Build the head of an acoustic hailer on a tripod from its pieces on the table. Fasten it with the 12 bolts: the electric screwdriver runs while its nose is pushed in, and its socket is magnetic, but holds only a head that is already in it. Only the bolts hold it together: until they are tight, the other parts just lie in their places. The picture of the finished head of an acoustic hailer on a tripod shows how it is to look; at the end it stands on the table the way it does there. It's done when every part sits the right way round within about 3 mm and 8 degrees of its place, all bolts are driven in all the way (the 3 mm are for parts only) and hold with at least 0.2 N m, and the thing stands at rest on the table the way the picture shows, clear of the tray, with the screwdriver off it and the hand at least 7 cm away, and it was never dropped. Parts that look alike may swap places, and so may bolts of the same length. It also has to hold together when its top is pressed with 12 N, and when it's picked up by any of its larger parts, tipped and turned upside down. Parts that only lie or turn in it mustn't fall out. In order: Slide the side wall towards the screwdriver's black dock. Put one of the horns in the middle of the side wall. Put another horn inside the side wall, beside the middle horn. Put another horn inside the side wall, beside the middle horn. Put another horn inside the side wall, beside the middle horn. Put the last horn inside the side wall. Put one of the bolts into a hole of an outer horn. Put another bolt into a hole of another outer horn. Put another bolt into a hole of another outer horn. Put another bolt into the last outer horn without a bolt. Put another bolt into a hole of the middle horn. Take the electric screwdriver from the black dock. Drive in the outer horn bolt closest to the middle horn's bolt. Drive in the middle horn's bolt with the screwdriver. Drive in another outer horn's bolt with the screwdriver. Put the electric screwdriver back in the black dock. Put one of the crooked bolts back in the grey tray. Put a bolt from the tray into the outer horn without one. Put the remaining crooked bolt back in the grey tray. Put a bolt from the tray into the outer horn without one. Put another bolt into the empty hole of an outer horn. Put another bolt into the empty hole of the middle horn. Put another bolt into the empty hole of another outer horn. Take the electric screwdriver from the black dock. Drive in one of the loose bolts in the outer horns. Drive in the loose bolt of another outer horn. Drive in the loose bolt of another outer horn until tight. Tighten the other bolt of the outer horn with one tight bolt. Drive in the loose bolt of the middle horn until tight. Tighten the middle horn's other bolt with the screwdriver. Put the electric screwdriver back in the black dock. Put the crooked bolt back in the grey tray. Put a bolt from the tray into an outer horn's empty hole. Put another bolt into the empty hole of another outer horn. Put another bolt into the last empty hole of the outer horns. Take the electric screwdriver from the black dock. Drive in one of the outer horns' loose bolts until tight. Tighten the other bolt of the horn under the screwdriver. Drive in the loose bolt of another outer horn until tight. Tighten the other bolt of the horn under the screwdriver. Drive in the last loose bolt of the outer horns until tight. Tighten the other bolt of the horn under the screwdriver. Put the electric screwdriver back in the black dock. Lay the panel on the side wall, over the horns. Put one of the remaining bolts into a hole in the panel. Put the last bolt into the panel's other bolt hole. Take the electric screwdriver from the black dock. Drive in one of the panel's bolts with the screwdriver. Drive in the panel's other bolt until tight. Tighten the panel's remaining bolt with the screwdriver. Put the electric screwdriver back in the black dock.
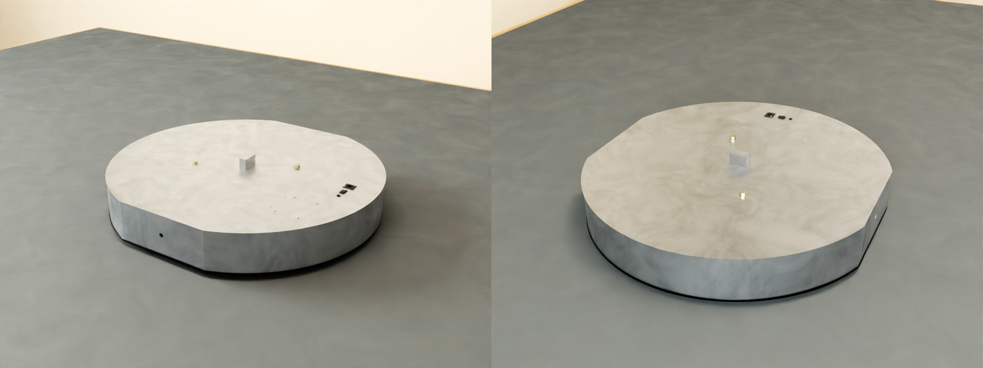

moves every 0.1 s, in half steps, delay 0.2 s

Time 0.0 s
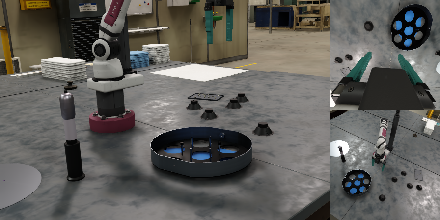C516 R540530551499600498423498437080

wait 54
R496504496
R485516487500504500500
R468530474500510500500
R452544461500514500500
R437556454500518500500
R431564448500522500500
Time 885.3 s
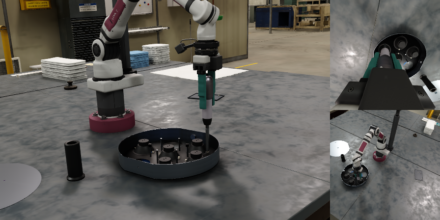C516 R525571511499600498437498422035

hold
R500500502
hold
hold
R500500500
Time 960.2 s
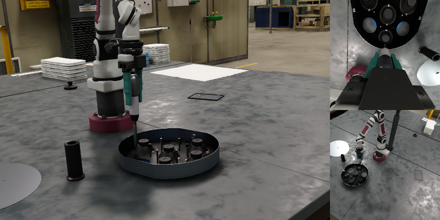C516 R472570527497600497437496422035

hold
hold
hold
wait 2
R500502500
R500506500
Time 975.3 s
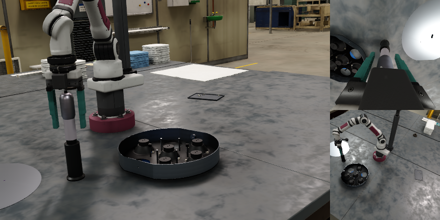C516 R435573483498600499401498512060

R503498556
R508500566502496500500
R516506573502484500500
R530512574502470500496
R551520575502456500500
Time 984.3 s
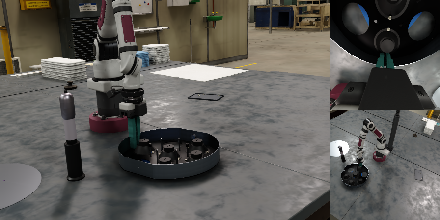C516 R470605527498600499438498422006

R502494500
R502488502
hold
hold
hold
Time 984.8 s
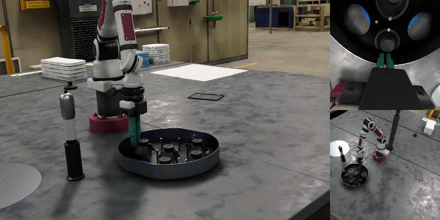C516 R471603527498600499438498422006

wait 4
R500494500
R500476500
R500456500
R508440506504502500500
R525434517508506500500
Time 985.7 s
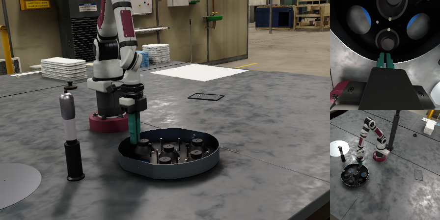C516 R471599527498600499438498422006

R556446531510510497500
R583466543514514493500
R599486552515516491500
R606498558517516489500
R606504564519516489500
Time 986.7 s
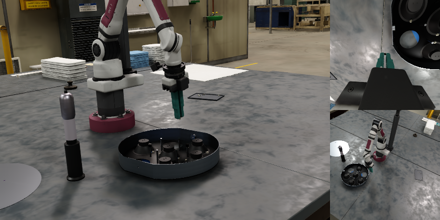C516 R511589553507597522422519441006

R560506603528512502500
R554504605528512504500
R548502607528512506500
R543502612527510508500
R539502612527510510500
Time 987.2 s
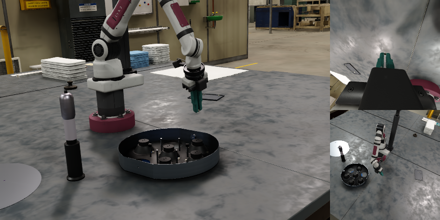C516 R526590579507591542415527455006

R533504612527508512500
R529506614529508514500
R527506615527508514500
R525504615527508514500
R521502615525506515500
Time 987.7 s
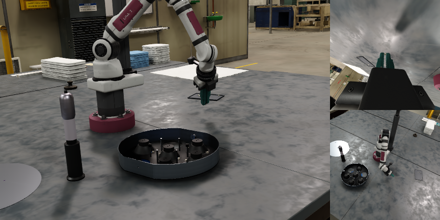C516 R534591607500580560409525466006

R519500617525506517500
R517500617523504517500
R515500617523504517500
R513500615523504517500
R511502616521504519500
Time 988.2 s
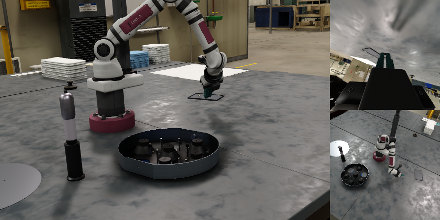C516 R540592637491566574405516474006

R507502620521504519500
R505504620521504517500
R505506616519504515500
R503510612517502517500
R502518606517502515500
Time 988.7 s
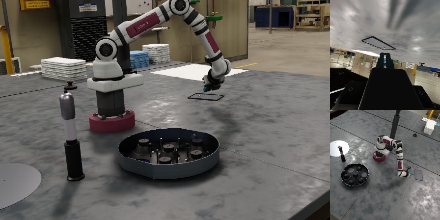C516 R542592666483551584403505478006

R501528588515502513500
R502536568511502509500
R500538540506502508500
R501536518504504504500
R500530504
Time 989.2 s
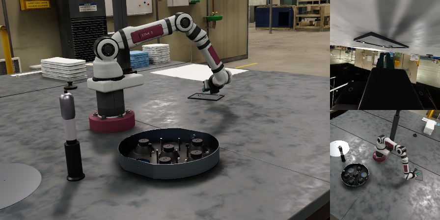C516 R543599686478540589403497478006

R500522500
R500512498500500500500
hold
hold
hold
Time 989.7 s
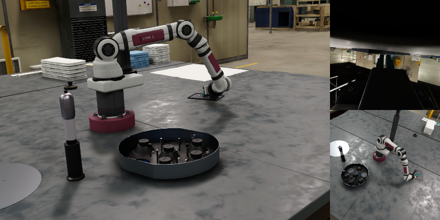C516 R543604686479539590402496479006

hold
R500500500500500500515
R500500500500500500506
hold
R500500500500500500494
R500500500500500500495
hold
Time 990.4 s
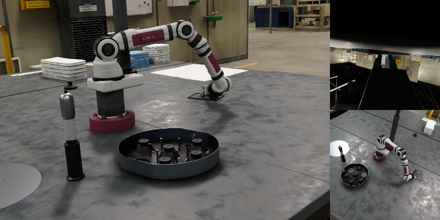C516 R543604686479539590402496479012

hold
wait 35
R500496500500498500500
R498484500500490496500
R498476500500480494503
R500482502500466496500
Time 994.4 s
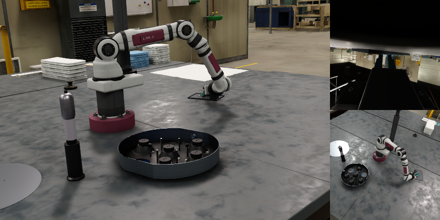C516 R542604686478539590403496478012

R500496502500462500500
R498508500500468504496
R496514498500482506500
R498510498500492504500
hold
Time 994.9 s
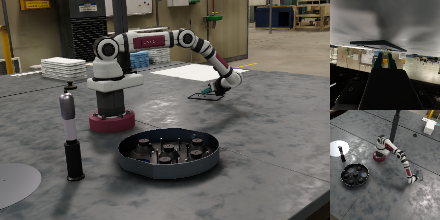C516 R542602687455539581412497453011

hold
hold
hold
hold
hold
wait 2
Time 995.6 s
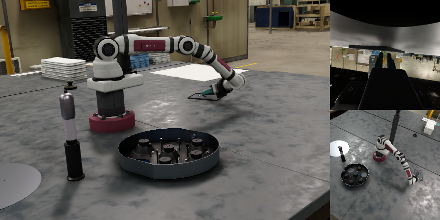C516 R542602687454538580413496451011

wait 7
R500502500
R500506500
R500510500
R500508500
hold
hold
hold
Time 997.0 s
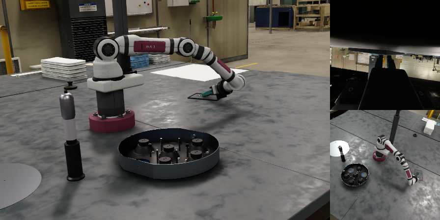C516 R542604687454538580413496451011

hold
R500502500
hold
hold
R500502500
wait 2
R500502500
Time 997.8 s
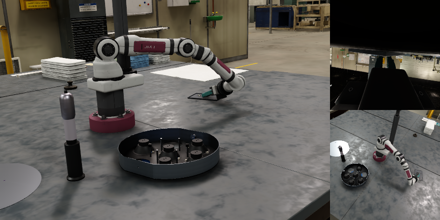C516 R542604687454538580413496451011

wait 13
R500502500498500500496
hold
R500504500500500500497
hold
hold
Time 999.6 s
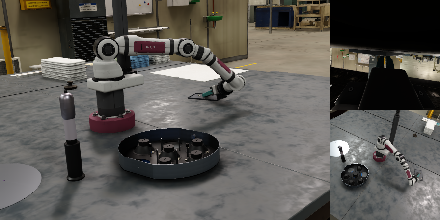C516 R542604687454538580413496451005

R500504500498500498497
R500504500498500498504
hold
hold
hold
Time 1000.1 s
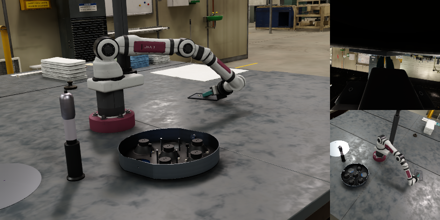C516 R542604687454538580413496451004

R498502500
hold
hold
hold
hold
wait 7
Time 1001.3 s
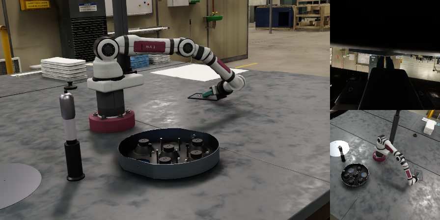C516 R542604687454539580413496451004

hold
hold
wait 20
R500490500
R500468498
R501452478498502496500
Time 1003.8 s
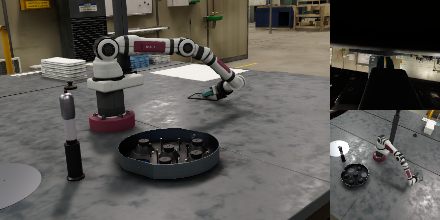C516 R542604687454539580413496451004

R501448446493502490500
R499456416491502486500
R494470398489500485500
R491484390489500483500
R493492388489500483500
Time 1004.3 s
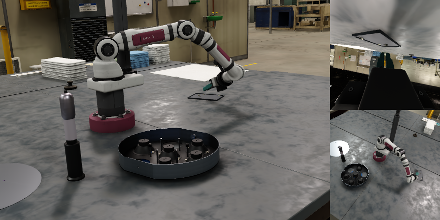C516 R542593674460546580411501454004

R493496388487500483500
R491498390485500483500
R489498388485502483500
R489498384485502483500
R487500385483500481500
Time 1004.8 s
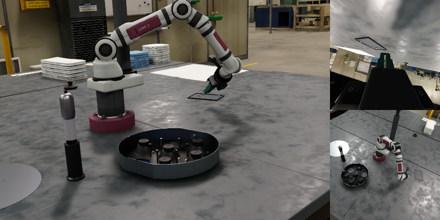C516 R540592646471559575411511456004

R485502385481500481500
R483502385481500481500
R481500385481498483500
R479498385479498483500
R477496387479498483500
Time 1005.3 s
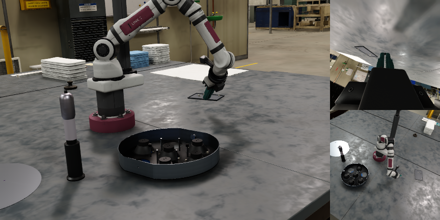C516 R536591617484573566413521456004

R473498385477498483500
R471500388477498485500
R467500388477496487500
R463498388475496487500
R457496388473494490500
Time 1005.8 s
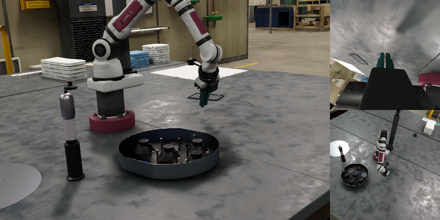C516 R529591589495585552417525451004

R452496393473494492500
R446494397474492494500
R440492399474492496500
R432490404476492499500
R424492408476490501500
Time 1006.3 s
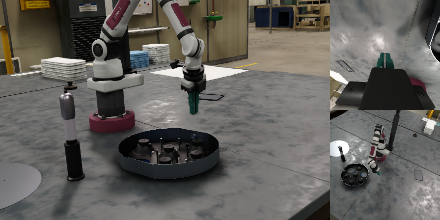C516 R517589562502594534422522442004

R417492417476488503500
R409492425478486507500
R406494433480486507500
R402498436482486505500
R404504440482486505500
